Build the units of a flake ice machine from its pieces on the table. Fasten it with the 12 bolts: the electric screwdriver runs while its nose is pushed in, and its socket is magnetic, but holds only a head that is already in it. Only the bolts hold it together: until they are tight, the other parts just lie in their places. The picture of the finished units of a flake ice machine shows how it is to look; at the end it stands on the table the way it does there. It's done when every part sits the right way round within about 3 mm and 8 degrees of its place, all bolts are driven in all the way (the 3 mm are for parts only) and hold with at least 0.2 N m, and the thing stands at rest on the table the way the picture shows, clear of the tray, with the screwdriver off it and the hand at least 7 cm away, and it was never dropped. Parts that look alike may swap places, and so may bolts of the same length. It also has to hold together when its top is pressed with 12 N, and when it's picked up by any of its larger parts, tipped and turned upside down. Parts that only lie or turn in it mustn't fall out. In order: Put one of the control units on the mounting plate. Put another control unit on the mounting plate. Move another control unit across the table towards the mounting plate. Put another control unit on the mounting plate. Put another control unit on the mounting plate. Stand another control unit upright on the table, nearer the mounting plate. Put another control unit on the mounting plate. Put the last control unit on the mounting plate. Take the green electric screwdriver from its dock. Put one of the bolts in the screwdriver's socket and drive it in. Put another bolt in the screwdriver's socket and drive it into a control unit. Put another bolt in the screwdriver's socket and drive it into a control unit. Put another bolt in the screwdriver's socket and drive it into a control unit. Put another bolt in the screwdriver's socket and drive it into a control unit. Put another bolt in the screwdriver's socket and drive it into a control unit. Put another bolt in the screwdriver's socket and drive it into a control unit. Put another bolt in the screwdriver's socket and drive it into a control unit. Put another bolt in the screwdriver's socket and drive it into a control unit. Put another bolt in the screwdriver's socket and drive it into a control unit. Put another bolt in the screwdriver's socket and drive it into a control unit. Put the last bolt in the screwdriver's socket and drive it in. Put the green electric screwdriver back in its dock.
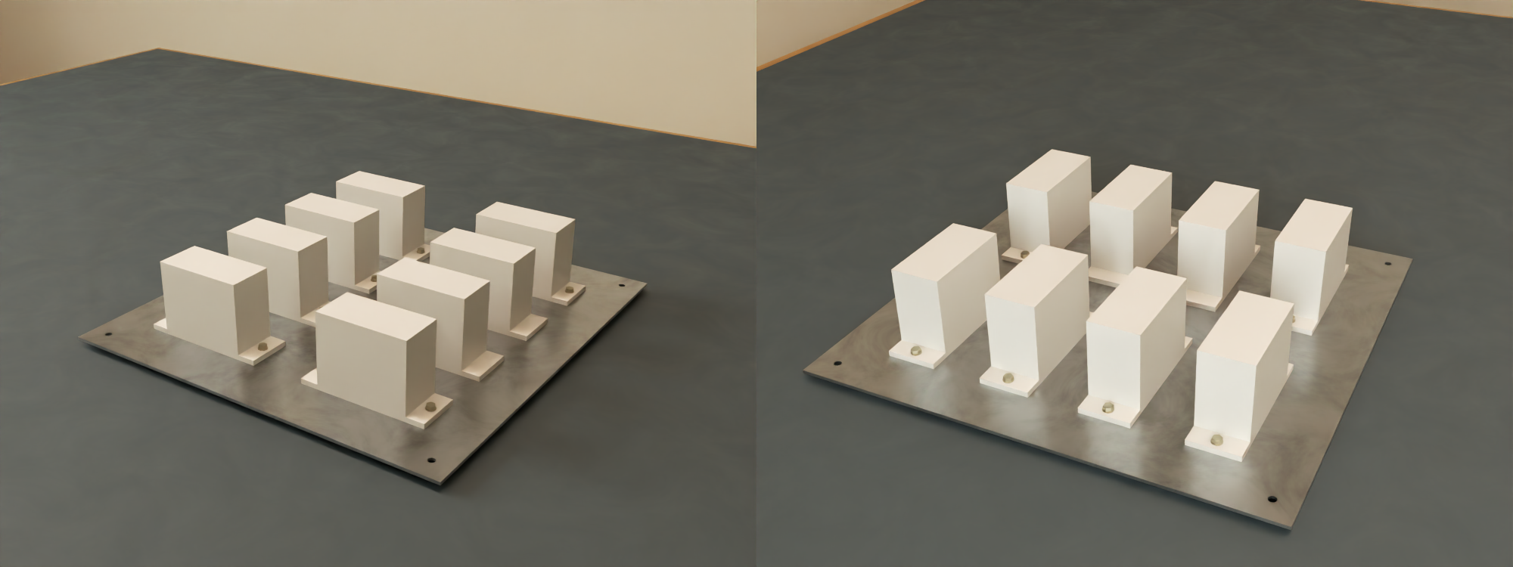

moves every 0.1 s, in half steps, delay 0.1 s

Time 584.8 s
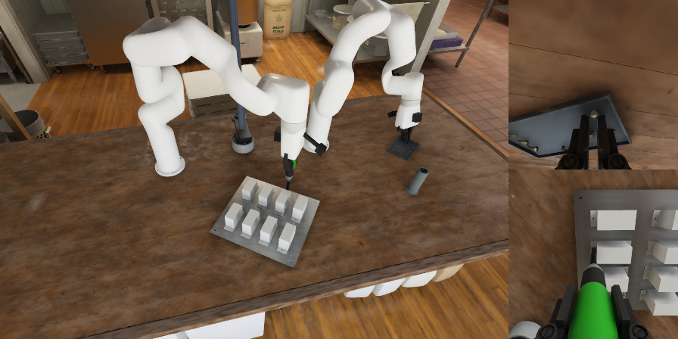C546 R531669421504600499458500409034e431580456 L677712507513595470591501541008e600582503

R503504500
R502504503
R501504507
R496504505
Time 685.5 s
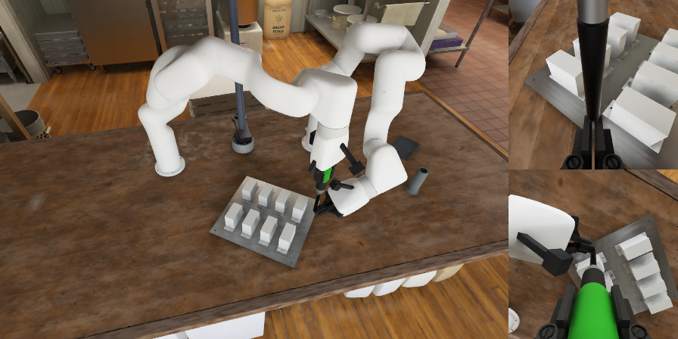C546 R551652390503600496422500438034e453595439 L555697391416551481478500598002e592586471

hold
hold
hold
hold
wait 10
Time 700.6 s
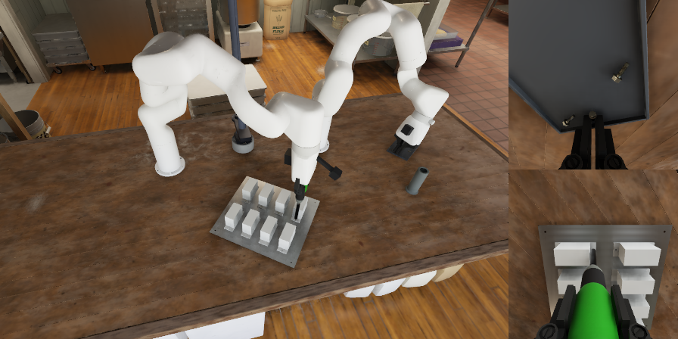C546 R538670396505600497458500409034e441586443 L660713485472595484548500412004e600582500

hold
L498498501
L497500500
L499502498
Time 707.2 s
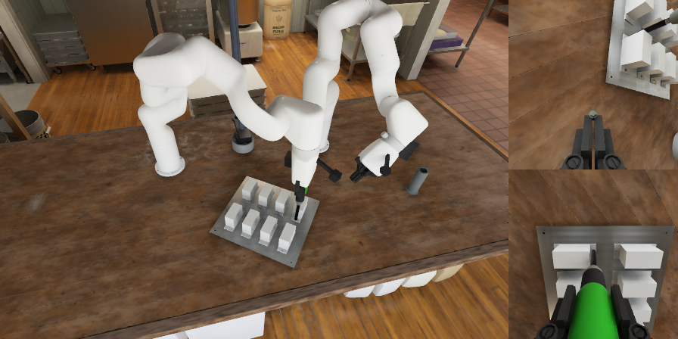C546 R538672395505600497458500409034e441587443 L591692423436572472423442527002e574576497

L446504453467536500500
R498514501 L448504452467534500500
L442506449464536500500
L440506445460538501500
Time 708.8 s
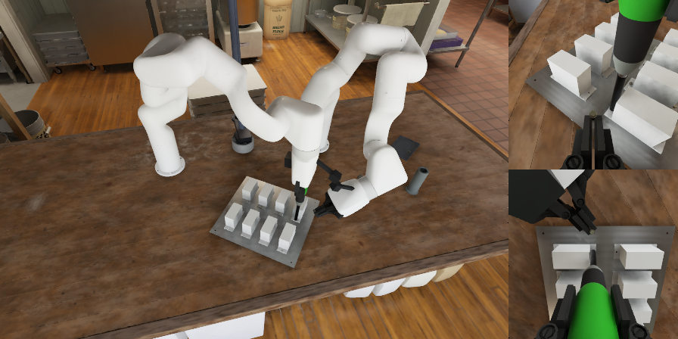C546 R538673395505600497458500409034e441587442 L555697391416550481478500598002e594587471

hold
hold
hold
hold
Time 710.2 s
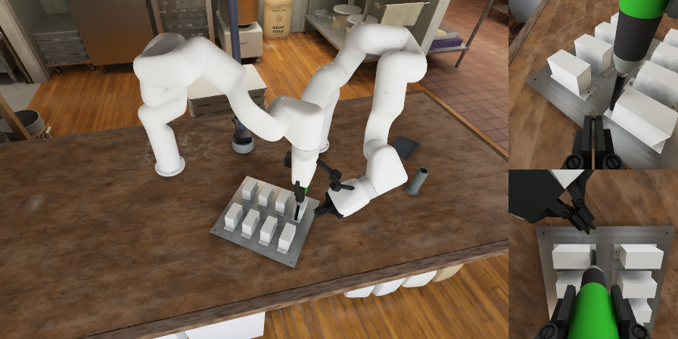C546 R538672395506600497458500409034e441587443 L555697391416550481478500598002e594587471

R498478501
R500466500
R502464499
R500472500
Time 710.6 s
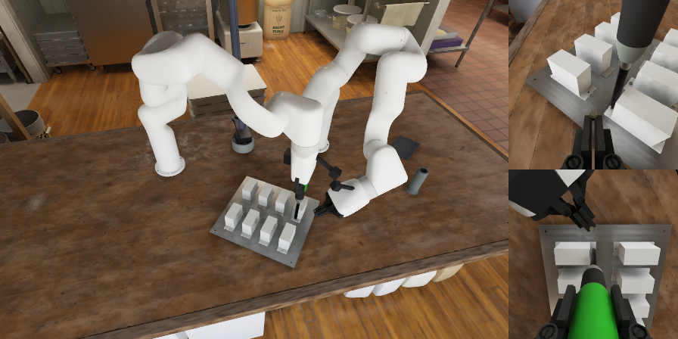C546 R537669396506600497458500409034e440586443 L555697391416550481478499598002e594587471

R500480500
R502486499
hold
hold
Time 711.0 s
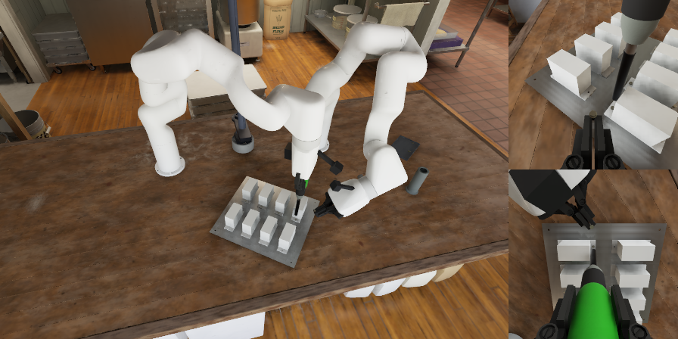C546 R537665396505600497458500409034e440586444 L555697391416550481478500598002e594587471

hold
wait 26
R500494500
R500476500 L500500500500500497500
R500454500 L501498502501500492500
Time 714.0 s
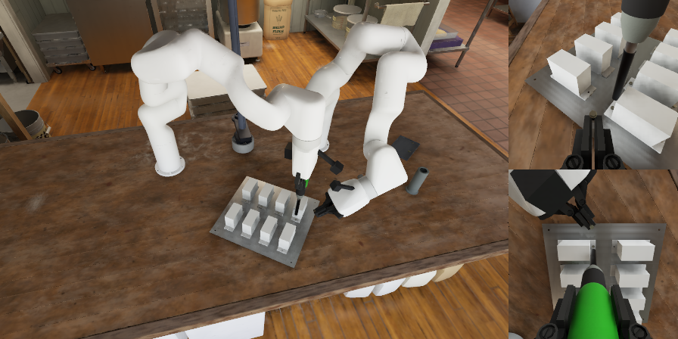C546 R537664396505600498458500409034e440586444 L555697391416550481478499598002e594587471

R500428497 L501498502503500490500
R504420495501502502500 L500498500503500490500
R517428489500512500500 L500498500501500492500
R531450488500522500500 L500498500500500490500
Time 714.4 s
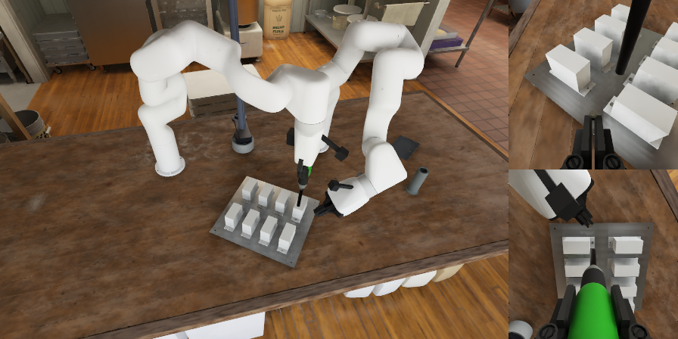C546 R538649395506600497456500410034e439585445 L555697391419556482478500598002e591585473

R537480486501528502500
R537494486500528500500
R534500489500524500500
R530500490499520498500
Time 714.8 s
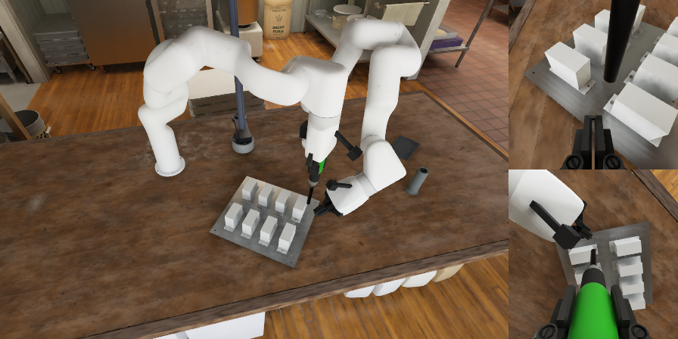C546 R546645392505600497439500421034e447591441 L555697391421559482478500598002e589584474

R521500491499516498500
R516498495499512498500
R509498498500506500500
hold
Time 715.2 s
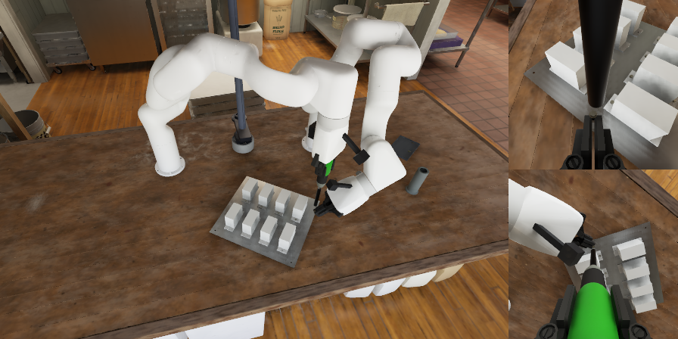C546 R551645391505600496431500428034e452595439 L555697391421559482478500598002e589584474

hold
hold
hold
R500498500
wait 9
R500504500500502500500
R499512498
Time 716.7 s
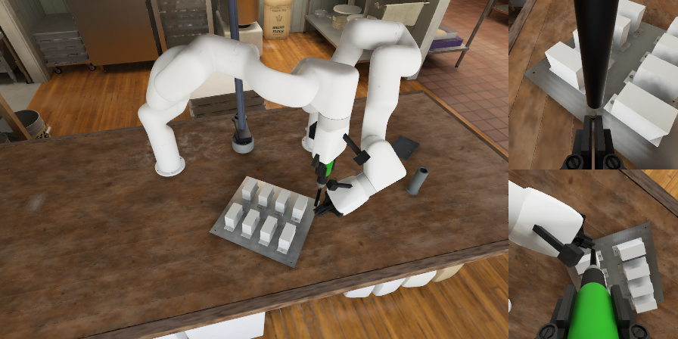C546 R551645390505600496431500428034e452595439 L555697391421559482478500598002e589584474

R499518498500502500500
R500520497
R502518499
R499516498
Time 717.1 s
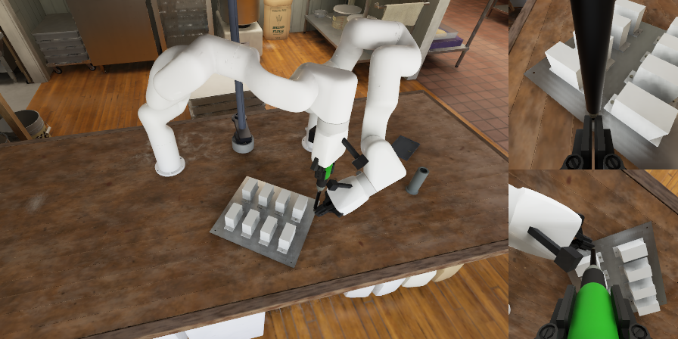C546 R551649390505600496430500429034e452595439 L555697391421559482478500598002e589584474

R500510497 L500498500
R500504500
R500504500
R500506497
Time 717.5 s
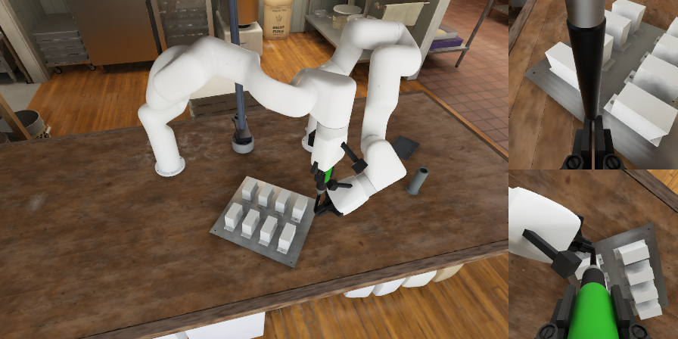C546 R551651390505600496430500429034e452595439 L555697391421559482478500598002e589584474

R502504499
R502504503
R501504504
R496504505
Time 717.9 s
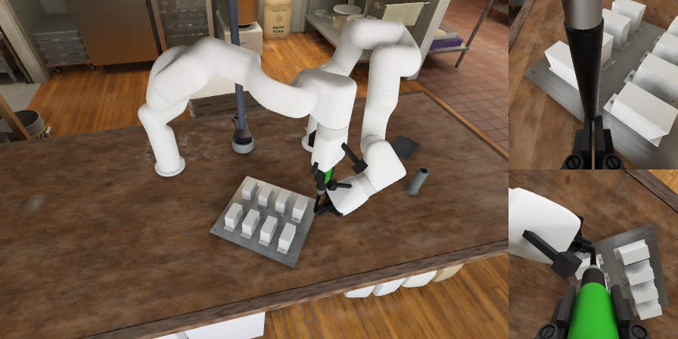C546 R551651390504600496430500429034e452595439 L555697391421559482478500598002e589584474

R494504502
R496504495
R499502496500494500500
R500502497500482500500
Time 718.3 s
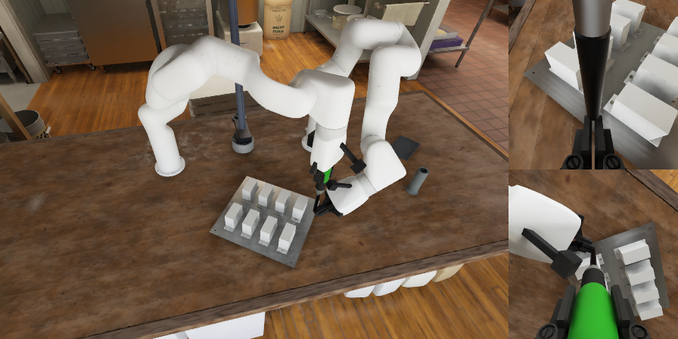C546 R550652390505600496430501429034e451594439 L555697391421559482478500598002e589584474

R501502502498492501500
R501502502498520501500
R500502503498526501500
hold
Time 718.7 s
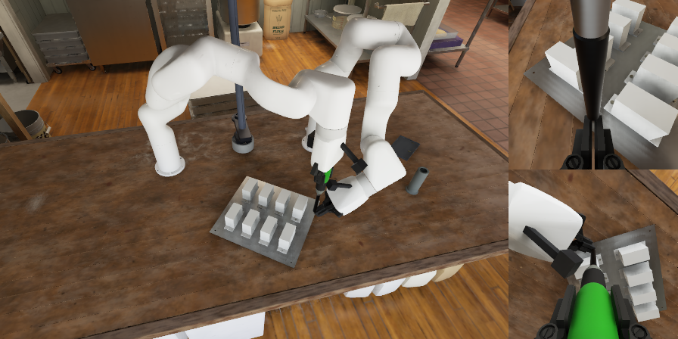C546 R551652390505600496430501429034e451595439 L555697391421559482478500598002e589584474

L502498499
hold
R500502500
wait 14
L500498500501500502514
L500498500501500502503
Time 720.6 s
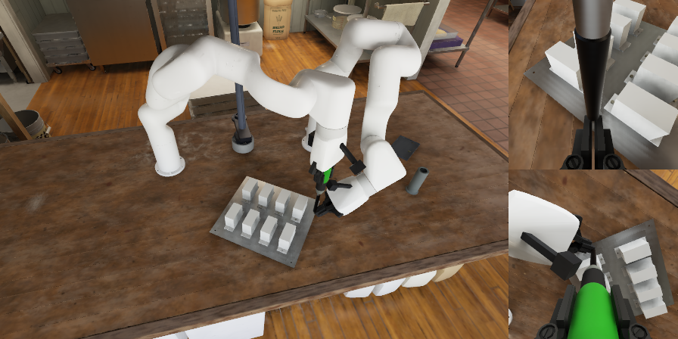C546 R551652390505600495426500433034e451594439 L555697391421559482478500598002e589584474

L503498500500500500500
L516500505
L535502513503498500500
R502484499 L554502524515484496500
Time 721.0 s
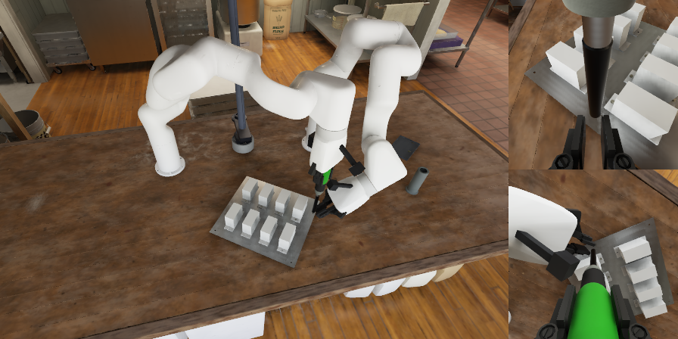C546 R550653390504600496426500433034e452595439 L556697391421559482478500598011e589584474

R502472499 L558502536531468494500
R491460502500498500500 L557502541544456494500
R473460508500496500500 L550502542549454495500
R453470511500492500500 L542502541549454498500
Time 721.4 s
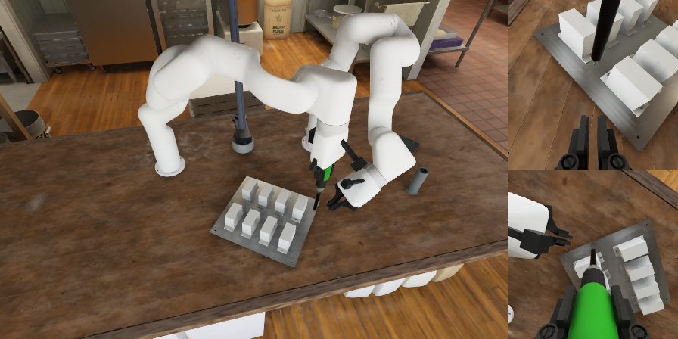C546 R550648390504600496427500432034e452595439 L568697398428566479457482589008e586581480

R436484512500488500500 L541504539547452502500
R428496515500488500500 L537502537543452500500
R425498518500488500500 L534500534539454495500
R426496519500486500500 L533500533538456496500
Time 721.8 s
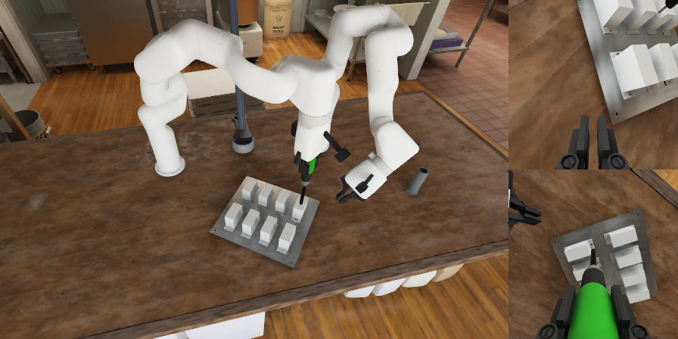C546 R537645393505600496432500427034e439585445 L577698407436574479430455556008e581578487

R425498518501486502500 L533500533534456499500
R423498519501486502500 L536500533534454501500
R423498519500486500500 L534502534535454503500
R425500518500488500500 L537500532532454503500
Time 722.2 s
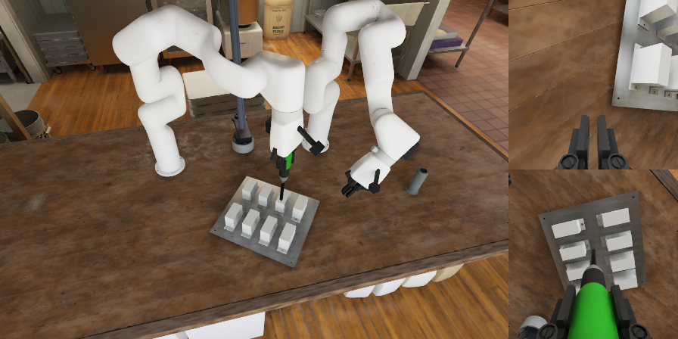C546 R521644397505600496440500420034e426579455 L584698414444580479417446516008e576577492

R425498518501488502500 L535500531530452500500
R426496519501486502500 L536502533529450498500
R426496519500486500500 L534502534529450498500
R426502519500488500500 L535500536530450500500
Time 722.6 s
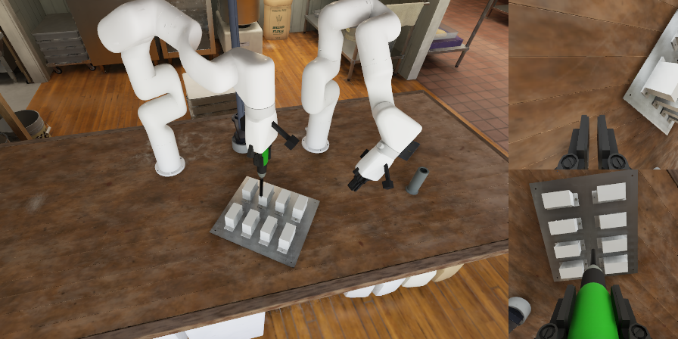C546 R504644401506600497449500414034e415576466 L592698421451584479420446473008e573576496

R428510518501488502500 L535500536531448504500
R444530516501490502500 L538500536531444504500
R463548511500494500500 L539500538531440501500
R481560508501496502500 L541500539530436500500
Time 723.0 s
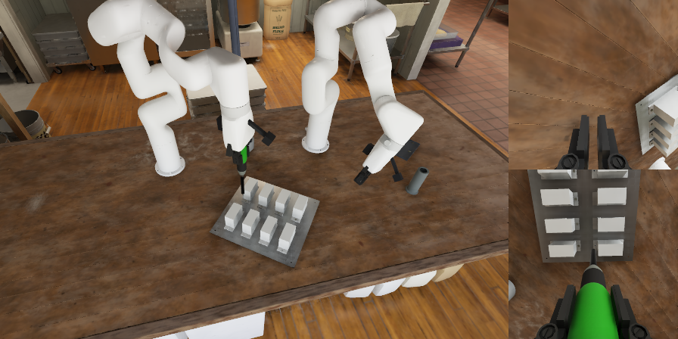C546 R490647405506600497456500410034e405577476 L600698430457588480440456433008e569576500

R494554502 L541502539530436500500
R500548500 L542502541528432501500e477502503
R501542502 L542500541528430501500
R501530502 L543500543527430502500
